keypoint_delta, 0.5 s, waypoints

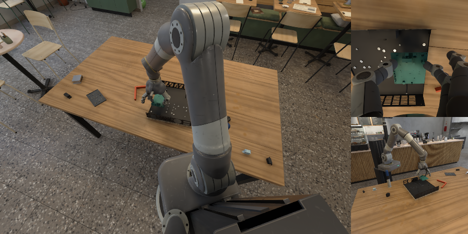R -112 685 548, -1 100 -1, -96 -1 29, 62, tips 0 -41 176, 30 95 176, 0 44 178, -30 95 176. Base. Head -15 58. Camera 800, 0 85 53, 100 0 0

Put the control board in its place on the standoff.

R492521498489500504517501495t500508498i500501500m500489498r500501500 E499500
